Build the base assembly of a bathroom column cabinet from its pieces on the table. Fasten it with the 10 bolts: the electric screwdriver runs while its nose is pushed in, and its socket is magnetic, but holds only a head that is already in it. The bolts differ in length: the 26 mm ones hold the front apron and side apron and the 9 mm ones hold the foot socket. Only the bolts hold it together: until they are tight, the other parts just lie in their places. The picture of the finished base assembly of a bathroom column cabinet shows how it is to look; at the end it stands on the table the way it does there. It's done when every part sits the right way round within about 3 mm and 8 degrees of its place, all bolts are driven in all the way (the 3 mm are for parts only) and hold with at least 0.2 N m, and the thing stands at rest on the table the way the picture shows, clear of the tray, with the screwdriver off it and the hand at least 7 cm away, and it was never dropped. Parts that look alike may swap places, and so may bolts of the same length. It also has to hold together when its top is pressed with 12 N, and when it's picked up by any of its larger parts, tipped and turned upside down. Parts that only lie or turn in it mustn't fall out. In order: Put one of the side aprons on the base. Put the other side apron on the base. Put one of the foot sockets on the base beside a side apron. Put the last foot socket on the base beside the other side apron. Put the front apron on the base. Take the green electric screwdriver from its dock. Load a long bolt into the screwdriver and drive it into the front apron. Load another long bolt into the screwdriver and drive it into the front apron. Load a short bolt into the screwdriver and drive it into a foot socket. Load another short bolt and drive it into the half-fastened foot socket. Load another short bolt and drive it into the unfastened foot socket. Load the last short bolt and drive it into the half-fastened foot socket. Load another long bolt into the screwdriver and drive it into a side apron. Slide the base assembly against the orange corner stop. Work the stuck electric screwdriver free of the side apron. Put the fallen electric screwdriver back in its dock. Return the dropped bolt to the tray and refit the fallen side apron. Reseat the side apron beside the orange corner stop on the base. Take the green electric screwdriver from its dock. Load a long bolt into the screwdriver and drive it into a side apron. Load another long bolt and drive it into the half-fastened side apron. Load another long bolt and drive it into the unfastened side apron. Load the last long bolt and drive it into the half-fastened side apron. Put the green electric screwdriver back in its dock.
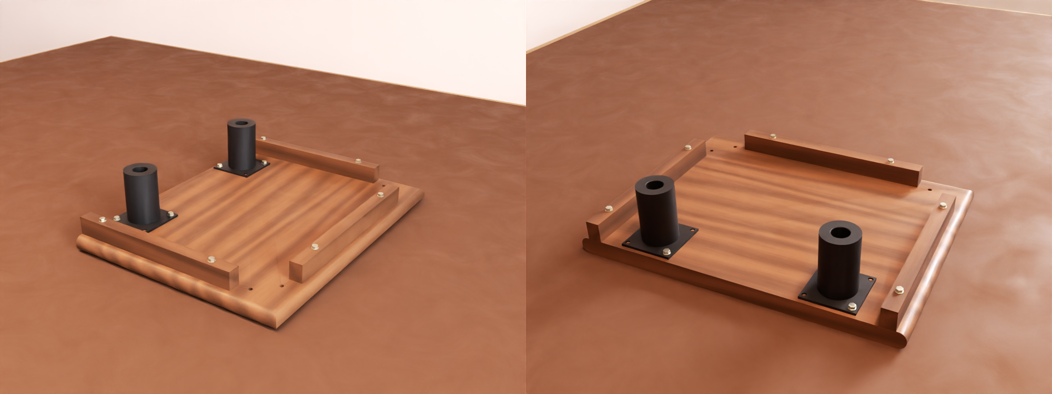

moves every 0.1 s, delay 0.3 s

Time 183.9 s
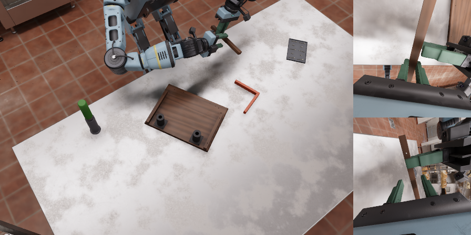C561 R559760496576535555528406520046e441751456 L552761505472594480424465445018e613729576

hold
R500500499500500500460
R500500500500500500460
R500500500500500500464
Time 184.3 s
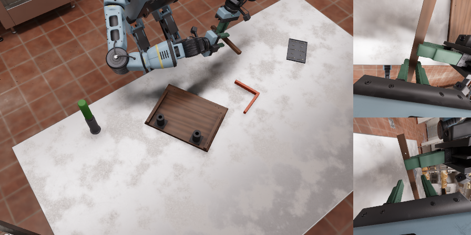C561 R560760497576535555528406520046e442751456 L552761505472594480424465445018e613729576

hold
hold
hold
hold
